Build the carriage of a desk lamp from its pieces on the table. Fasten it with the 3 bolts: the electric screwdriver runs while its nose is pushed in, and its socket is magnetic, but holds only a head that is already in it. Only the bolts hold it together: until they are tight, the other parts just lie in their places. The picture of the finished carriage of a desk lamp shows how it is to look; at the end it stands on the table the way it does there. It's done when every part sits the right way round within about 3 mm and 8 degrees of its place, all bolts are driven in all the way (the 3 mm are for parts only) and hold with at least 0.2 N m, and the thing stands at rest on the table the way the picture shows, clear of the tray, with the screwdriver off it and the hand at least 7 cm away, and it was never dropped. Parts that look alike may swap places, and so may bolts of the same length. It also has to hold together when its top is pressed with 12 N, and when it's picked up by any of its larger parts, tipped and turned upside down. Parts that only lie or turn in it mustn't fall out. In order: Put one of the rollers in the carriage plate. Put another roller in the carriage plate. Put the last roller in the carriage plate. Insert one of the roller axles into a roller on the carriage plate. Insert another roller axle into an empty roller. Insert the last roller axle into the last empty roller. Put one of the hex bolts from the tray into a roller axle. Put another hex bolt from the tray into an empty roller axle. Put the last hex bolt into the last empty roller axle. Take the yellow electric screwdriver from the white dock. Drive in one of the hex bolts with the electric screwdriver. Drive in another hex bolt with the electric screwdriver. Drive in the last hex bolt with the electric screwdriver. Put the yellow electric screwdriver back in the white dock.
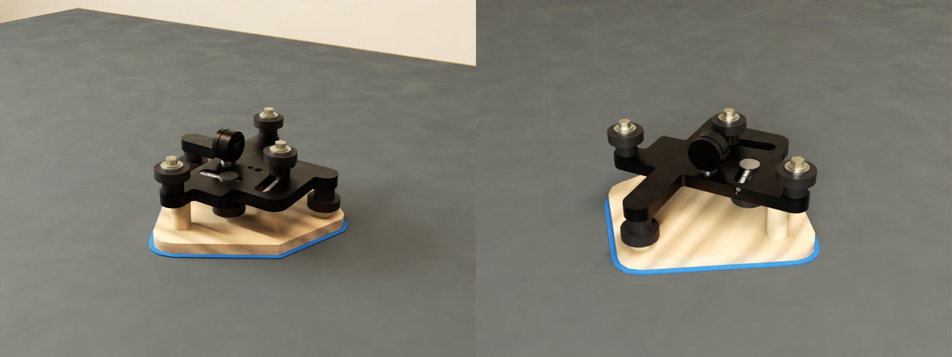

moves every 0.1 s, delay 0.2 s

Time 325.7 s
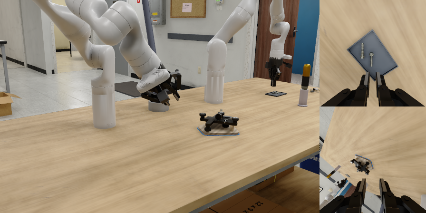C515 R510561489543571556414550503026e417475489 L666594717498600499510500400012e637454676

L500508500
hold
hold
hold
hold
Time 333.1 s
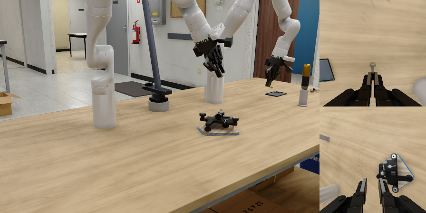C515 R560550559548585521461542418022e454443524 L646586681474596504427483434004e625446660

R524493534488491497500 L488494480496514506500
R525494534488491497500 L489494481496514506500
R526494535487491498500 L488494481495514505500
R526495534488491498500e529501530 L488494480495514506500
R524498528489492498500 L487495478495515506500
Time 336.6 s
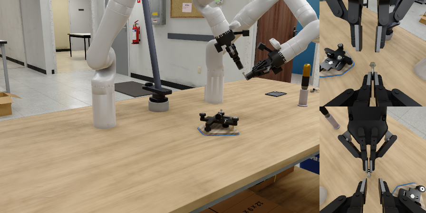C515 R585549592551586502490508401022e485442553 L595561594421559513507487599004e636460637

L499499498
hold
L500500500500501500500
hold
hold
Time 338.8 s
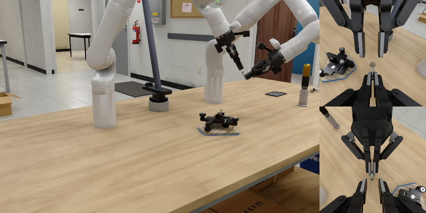C515 R586550592551586502490508401022e486443553 L594560592420558514510491599004e637462636

R503506500
R503505500
R502503501
R501503500
hold
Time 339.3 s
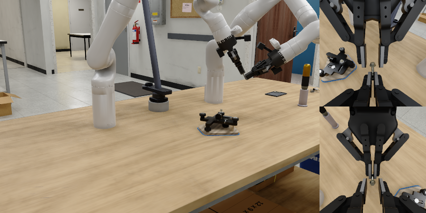C515 R588554592551586502490508401022e490444554 L594560592420558514510491599004e637462636

hold
hold
R500499500500500500478
hold
hold
hold
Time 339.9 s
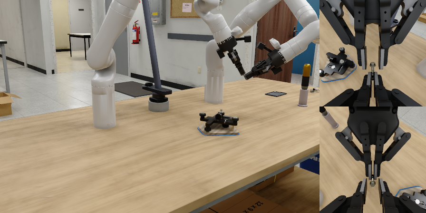C515 R588555592551586502490508401022e490444554 L594560592420558514510491599004e637462636

hold
hold
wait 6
L500500500500500500514
L500500500500500500509
hold
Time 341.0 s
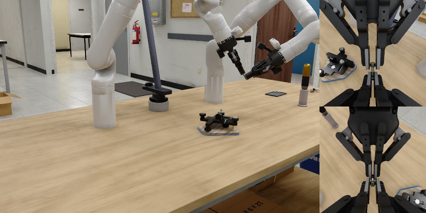C515 R588554592551586502490508401010e490444554 L594560592420558514510491599004e637462636

hold
hold
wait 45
L503498499
L509493498
L518491499500499498500
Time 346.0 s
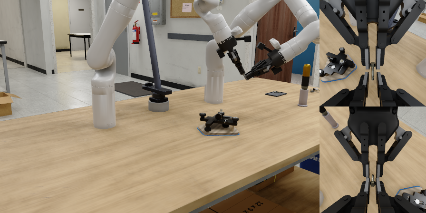C515 R588554592551586502490508401010e490444554 L594560592420558514510491599015e637462636

L526493502500499494500
R498498498 L532498506500499490500
R494493496500501501500 L536503510500498486500
R490495487501502504500 L538507513499498483500
R487505475502503509500 L537509513499498482500
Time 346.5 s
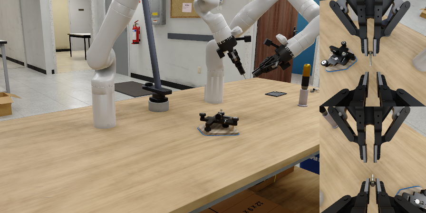C515 R588554592551586502490508401010e490444554 L605557593425564513508490599015e636459639

R486517461503505513500 L536509513499497482500
R486524457503507516500 L537508513499497481500
R486528454502508517500 L538507513499497481500
R487529451502508517500e520520474 L537508513499497482500e479485509
R488528451502507517500 L539508514499496482500
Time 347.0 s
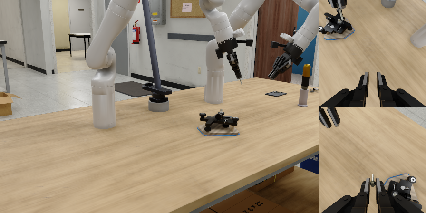C515 R581558577536593501481509402010e490447544 L625561600449585508499490600015e627450646

R488526453501507516500 L538508513498497482500
R489525459500507514500 L538508512498497482500
R492522468500506511500 L536509511498497483500
R495519478499504508500 L531507510498497485500
R497514488499502504500 L524505508498497488500
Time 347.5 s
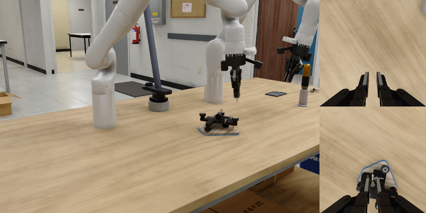C515 R575572553508600501466504406010e500458531 L646566608478597504491494599015e618444651

R498511495 L517503505499498491500
R499508498 L511502503499499494500
L507501502499499496500
R501501501500500500500 L505500502500499497500
L502501501500500498500
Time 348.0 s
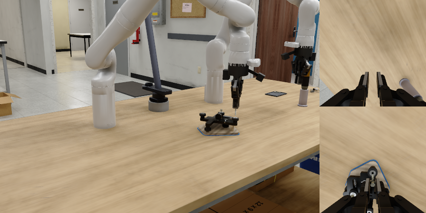C515 R573580546501600500463500407010e505463528 L657569611497600501486499599015e614442654

R500500500
L500500500
hold
hold
hold
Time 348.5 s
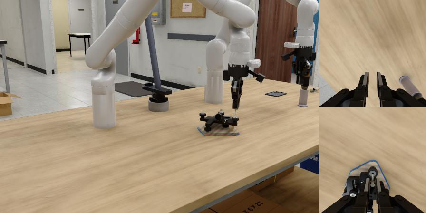C515 R573580546501600500463500407010e505464528 L659569612500600500485500599015e613441654

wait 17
R500501500
R500503501
R500504501
R500504500
hold
R500501499
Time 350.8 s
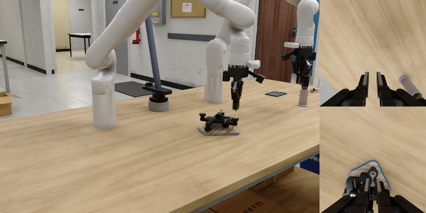C515 R573581546501600500463500407010e506464528 L659569612500600500485500599015e613441654

R501500500
hold
R500501501
R499501500
R500501499
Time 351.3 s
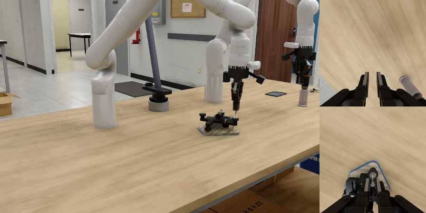C515 R573582546501600500463500407010e506464528 L659569612500600500485500599015e613441654

hold
hold
R499500501
hold
R500500500
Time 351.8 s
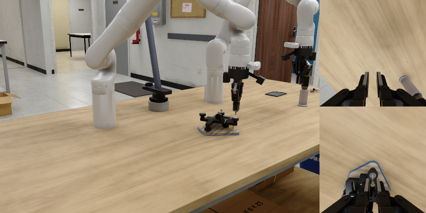C515 R573582546501600500463500407010e506465528 L659569612500600500485500599015e613441654

R501500499
R501501500
R500503501
R500504501
R499505500
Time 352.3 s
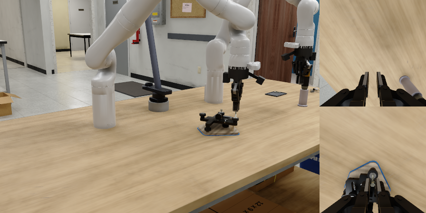C515 R573583546501600500463500407010e506465528 L659569612500600500485500599015e613441654

R500505499
R500505499
R499505500
R499505500
R499506500
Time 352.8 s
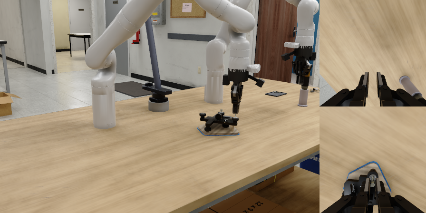C515 R573585546501600500463500407010e507466527 L659569612500600500485500599015e613441654

R500505500
R500504500
R500503500
hold
hold
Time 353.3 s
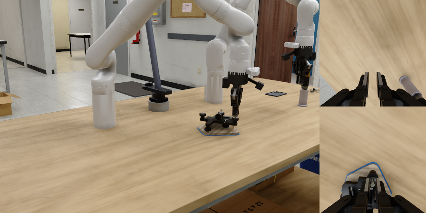C515 R573588546501600500463500407010e508467527 L659569612500600500485500599015e613441654

hold
R500500500
R500501499
hold
R500501500
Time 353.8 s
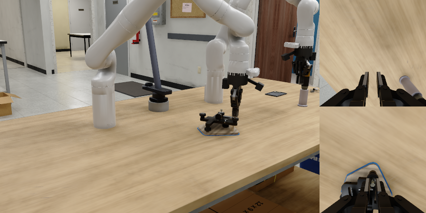C515 R573588546501600500463500407010e508467527 L659569612500600500485500599015e613441654

hold
R500501500
R500501500
hold
hold
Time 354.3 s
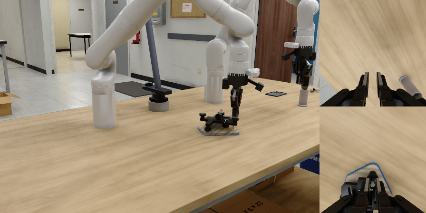C515 R573588546501600500463500407010e508467527 L659569612500600500485500599015e613441654

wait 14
R500501500500500500515
R500501500500500500511
hold
hold
hold
hold
hold
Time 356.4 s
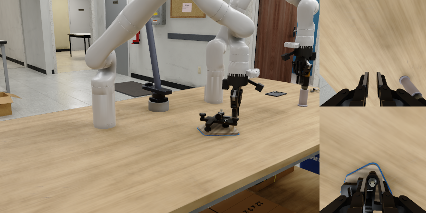C515 R573589546501600500463500407022e508467527 L659569612500600500485500599015e613441654

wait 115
R500499500 L500500501500500500504
R500493500 L501497504500497499500
R499485500 L501492508500493498500
R492479494500504500500 L502486514500489498500
R483479487500508500500 L503482519500485497500
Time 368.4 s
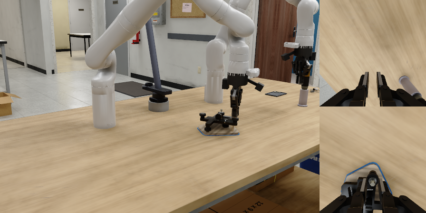C515 R573588546500600500463500407022e508467527 L659569613501600500484500599015e612441654

R473479478500513500500 L504480523500482496500
R465479473500516500500 L502479523499482496500
R461479468500518501500 L503479524499482496500
R460480468501519501500 L502479524499482496500
R459481468501519500500 L502481524499481496500
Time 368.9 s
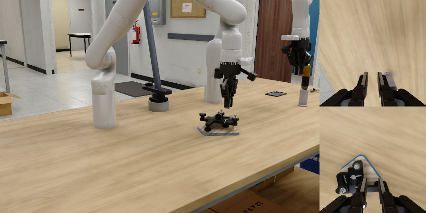C515 R562576537501600499447500415022e494456526 L660559623507600501457502590019e601436660

R458481467500519500500 L503483524498481496500
R459481468500519501500 L503485523498481496500
R460482468500519501500 L503486523498481496500
R460483467500519501500 L503486523498482496500
R460483467500519500500 L503488525497482496500
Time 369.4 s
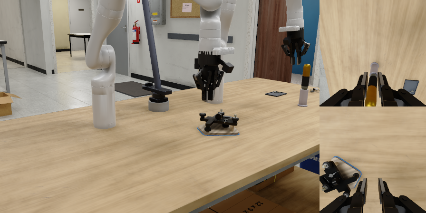C515 R540566520501600499421500439022e472445527 L661549636514599501429509569019e588433666

R460482468500519500500 L503490524497482495500
R462481470500518500500 L503492524497482495500
R468484475501515501500 L503493523496482496500
R475489480501511501500 L503494524496482496500
R483493485500508501500 L504495524496482496500
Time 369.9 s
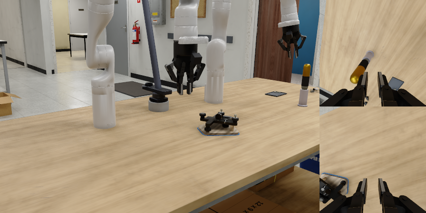C515 R519556502501600499404500471022e456439534 L663543648522598502411519541019e578432671

R489495489500506500500 L504496524496482495500
R493497494500504500500 L503499524495482496500
R495498496 L504500524495482495500
L504501524495482495500
R499500499 L503502523494482496500
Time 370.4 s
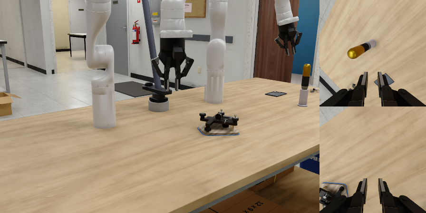C515 R510552495500600500401500485022e451438536 L664541661529596502404528506019e571432673

L503503523494483496500
L503505523494483495500
L503506523493483495500
L503508524493483495500
L503510524493482495500
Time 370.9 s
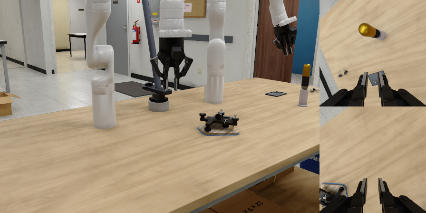C515 R509552494500600500401500485022e451438536 L666543674536593502411535472019e568432674

L503512524493483496500
L502514524493483496500
L502514523493483495500
L502515521493485495500
L502515519493487496500
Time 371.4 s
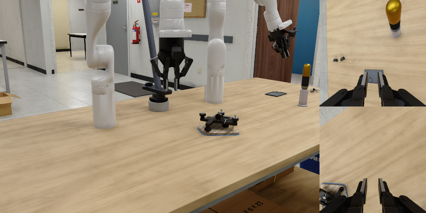C515 R509552494500600500401500485022e451438536 L668549687542591503428536440019e570432673

L502514517494488497500
L503512514495490497500
L502512513495492497500
L502511512495492497500
L502511512496492498500
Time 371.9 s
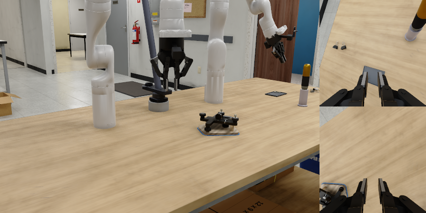C515 R509552494500600500401500485022e451438536 L669556697548588503448531421019e578432673

L502510511496492498500
L501510511496493498500
L501510511496493498500
L501511512496493498500
L501511511496493497500
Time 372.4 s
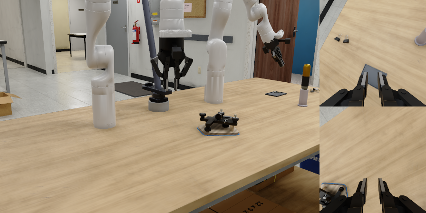C515 R509552494500600500401500485022e451438536 L670562703551586503461526412019e586433675

L501511511496493497500
L502512510495493498500e515504514
L501512510495493498500
L501512510495493498500
L501516512495492497500e528508508
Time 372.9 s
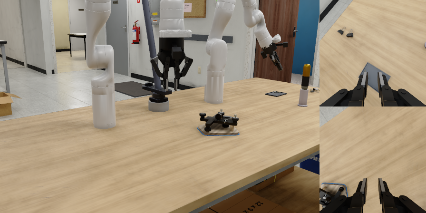C515 R509552494500600500401500485022e451438536 L670569709554584503474520406019e595435680

L502519516494491497500
L502522516493490496500e540516514
L502528519492488496500
L502535518492488496500
L502535517493490496500
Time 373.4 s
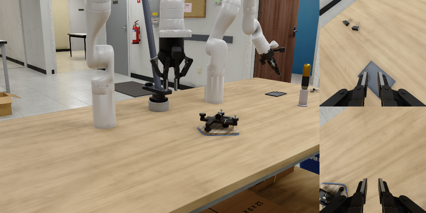C515 R509552494500600500401500485022e451438536 L671578716558582503490511401019e610440687

L501531511495493497500
L500524506497496498500
L500517502499498499500
L501511501
L501507499e506507505
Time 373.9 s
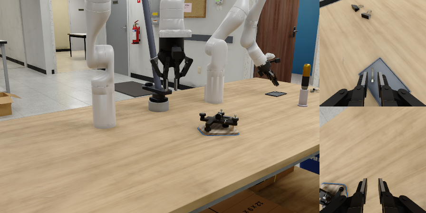C515 R509552494500600500401500485022e451438536 L672594723561579503506499400019e633456701

L501504499
L500501500
hold
hold
hold
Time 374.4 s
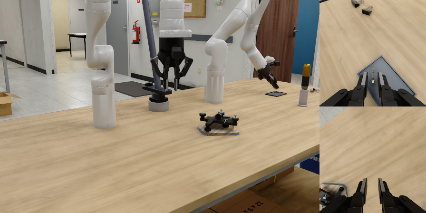C515 R509552494500600500401500485022e451438536 L672598723561579504507499400019e636459703

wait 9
L500501500
L500506500
L499511500
L499511499500501500500
L500508499
L500507500
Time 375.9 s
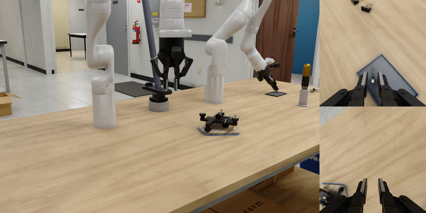C515 R509552494500600500401500485022e451438536 L672601723561579504507499400019e639462704

L500505500500499500500
L500503498500494500500
L500502496500490500500
L500501496500489500500e513503476
L500500497500490500500e514504472
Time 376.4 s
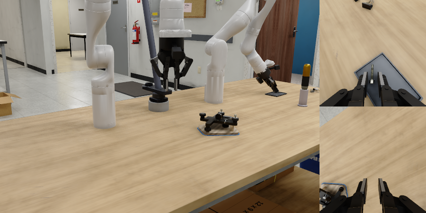C515 R509552494500600500401500485022e451438536 L672604722561579507512499401019e643466704

L501500498500494500500
hold
hold
L500500499500500500481
hold
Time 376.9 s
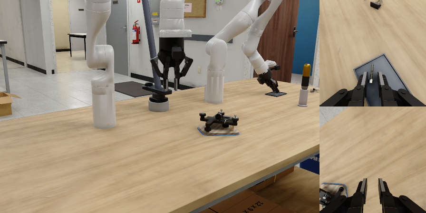C515 R509552494500600500401500485022e451438536 L673604722560579514523499403019e648467695

hold
hold
hold
hold
hold
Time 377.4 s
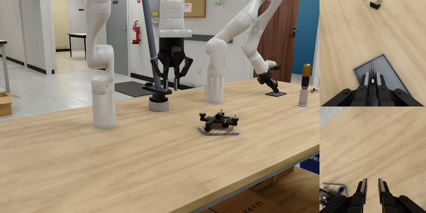C515 R509552494500600500401500485022e451438536 L672604721560579514523499403011e648467695

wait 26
L500497500
L500488500
L499476499
L497463495501500501500
L494458491503501502500e442450473
L491460487504502503500e440455469
L488464485504503504500
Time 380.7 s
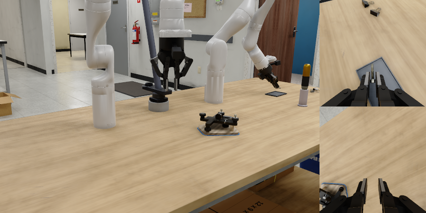C515 R509552494500600500401500485022e451438536 L672594720560579514523500403011e637456690

L489471486503502503500e441470483
L491479489503501502500e448479500
L493486490502502502500e457486508
L493487491502502502500e462490507
L493488491502502502500e466492503
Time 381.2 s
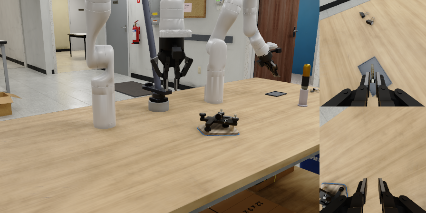C515 R509552494500600500401500485022e451438536 L667577714557581517519507402011e607438680

L493489490502502502500
L494489491502501502500e475495494
L496492493501501502500
L497495496
L498497497500501500500
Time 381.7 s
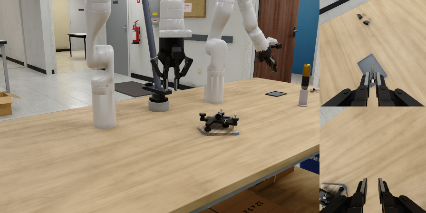C515 R509552494500600500401500485022e451438536 L663570709554582519516512402011e590434679

L498497497501501500500
L498497497
L498497497501500501500
L498497497
L498496497501501501500
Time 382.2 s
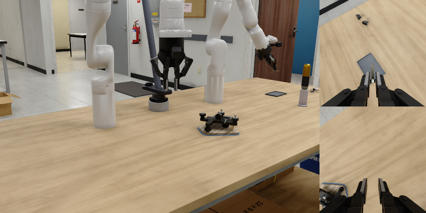C515 R509552494500600500401500485022e451438536 L661568707554582519514513402011e585433678

L498497497
L498497498
L498497496
L497496498501501501500
L497498497
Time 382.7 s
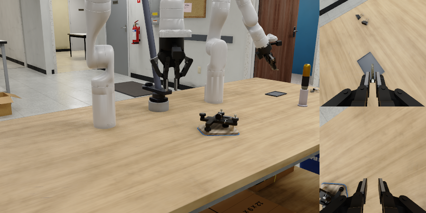C515 R509552494500600500401500485022e451438536 L660567705553583519513514402011e581432676

L499497498501501501500
L498496498
L498497496
L497497497
L498499493500501501500
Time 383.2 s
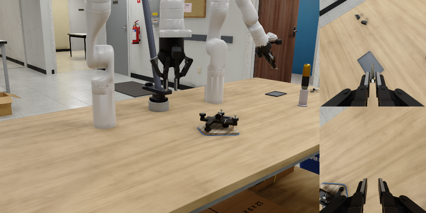C515 R509552494500600500401500485022e451438536 L659565704552583520512516402011e577432674

L497496496501501501500
L497499495501501502500
L499496498
L496495499503500501500
L493490488503502501500e477501504
